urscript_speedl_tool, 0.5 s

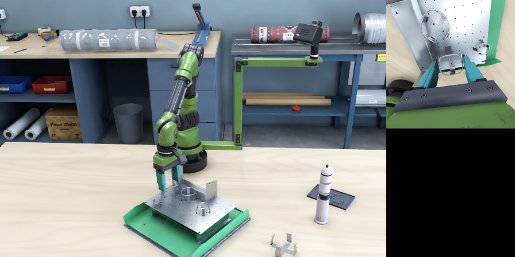R -114 790 1237, 0 100 -1, -67 -1 -74, 61. Camera 907, -2 42 91, 100 4 0

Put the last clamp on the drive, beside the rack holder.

speedl(in_tool([0.017, 0.003, -0.083, 0.00, 0.01, 0.00]), a=5)
rq_move(78)
